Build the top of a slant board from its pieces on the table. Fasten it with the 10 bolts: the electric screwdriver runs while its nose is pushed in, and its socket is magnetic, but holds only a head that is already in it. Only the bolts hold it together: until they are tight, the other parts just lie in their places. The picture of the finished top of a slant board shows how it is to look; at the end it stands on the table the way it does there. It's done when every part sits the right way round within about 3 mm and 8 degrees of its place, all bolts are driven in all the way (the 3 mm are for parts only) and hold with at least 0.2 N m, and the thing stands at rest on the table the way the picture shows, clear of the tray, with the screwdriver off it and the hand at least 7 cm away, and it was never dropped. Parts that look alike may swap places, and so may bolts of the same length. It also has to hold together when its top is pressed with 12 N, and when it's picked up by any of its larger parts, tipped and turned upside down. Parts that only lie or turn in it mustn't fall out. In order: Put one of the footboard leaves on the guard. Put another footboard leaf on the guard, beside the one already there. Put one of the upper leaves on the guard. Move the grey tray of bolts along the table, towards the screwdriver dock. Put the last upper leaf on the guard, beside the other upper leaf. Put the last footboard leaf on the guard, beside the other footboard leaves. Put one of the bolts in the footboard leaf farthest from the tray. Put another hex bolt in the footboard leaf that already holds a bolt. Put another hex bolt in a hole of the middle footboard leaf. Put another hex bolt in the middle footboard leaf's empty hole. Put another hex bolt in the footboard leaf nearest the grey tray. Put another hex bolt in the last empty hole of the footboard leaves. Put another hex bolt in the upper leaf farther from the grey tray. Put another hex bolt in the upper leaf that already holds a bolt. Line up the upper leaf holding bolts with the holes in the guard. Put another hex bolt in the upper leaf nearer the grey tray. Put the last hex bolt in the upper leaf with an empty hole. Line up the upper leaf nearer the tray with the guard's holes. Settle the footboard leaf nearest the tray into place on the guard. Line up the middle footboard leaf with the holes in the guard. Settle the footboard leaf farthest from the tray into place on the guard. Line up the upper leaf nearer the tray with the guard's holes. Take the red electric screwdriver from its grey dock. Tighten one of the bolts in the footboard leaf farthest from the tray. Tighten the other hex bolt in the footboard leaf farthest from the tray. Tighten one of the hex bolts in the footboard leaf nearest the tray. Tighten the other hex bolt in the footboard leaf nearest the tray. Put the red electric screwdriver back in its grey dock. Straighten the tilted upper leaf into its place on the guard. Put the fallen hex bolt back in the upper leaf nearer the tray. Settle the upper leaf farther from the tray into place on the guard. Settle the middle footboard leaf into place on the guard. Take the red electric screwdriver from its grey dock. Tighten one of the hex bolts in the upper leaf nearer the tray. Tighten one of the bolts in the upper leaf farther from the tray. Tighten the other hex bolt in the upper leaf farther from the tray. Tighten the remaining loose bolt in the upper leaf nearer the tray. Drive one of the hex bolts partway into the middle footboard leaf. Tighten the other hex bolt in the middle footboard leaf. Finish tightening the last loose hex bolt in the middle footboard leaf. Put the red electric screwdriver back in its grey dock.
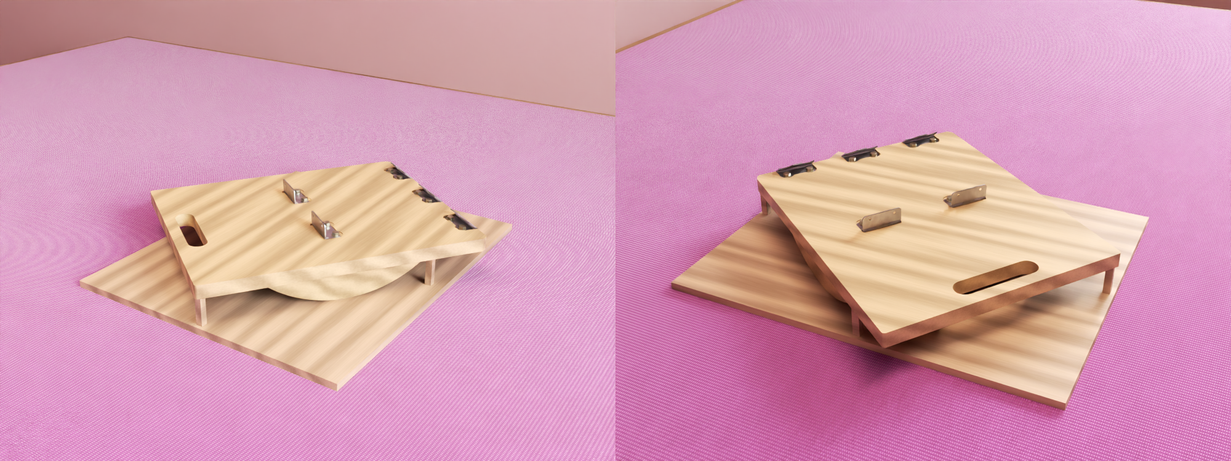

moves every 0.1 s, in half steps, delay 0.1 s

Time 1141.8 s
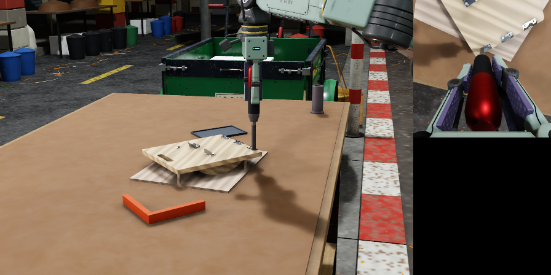C516 R526574599500600500497500600029e587525534

hold
hold
hold
hold
hold
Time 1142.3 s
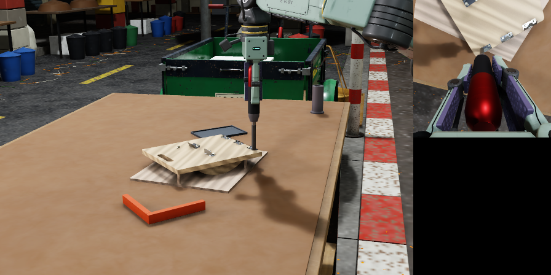C516 R526574599500600500497500600029e587525534

hold
hold
hold
hold
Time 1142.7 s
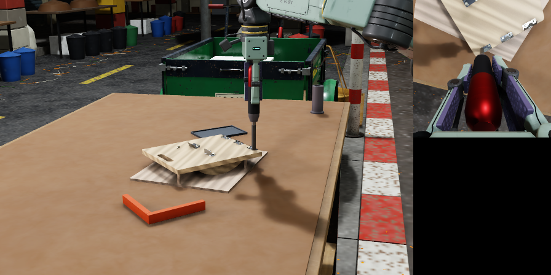C516 R526574599500600500497500600029e587525534

hold
hold
hold
hold
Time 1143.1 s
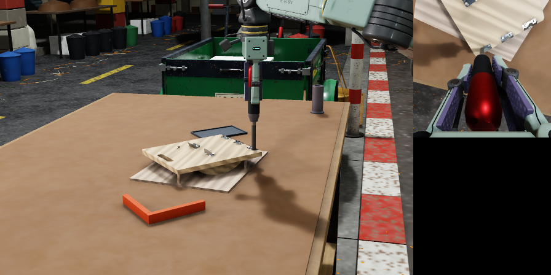C516 R526574599500600500497500600029e587525534

hold
hold
hold
hold
hold
